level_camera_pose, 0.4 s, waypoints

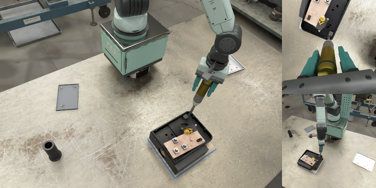R 274 596 485, -5 100 -7, -92 -2 39, 46. Camera 829, 6 80 60, 100 -8 0
R568649371495600493408498539046

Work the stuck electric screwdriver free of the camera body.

R568649372497600492407500537046
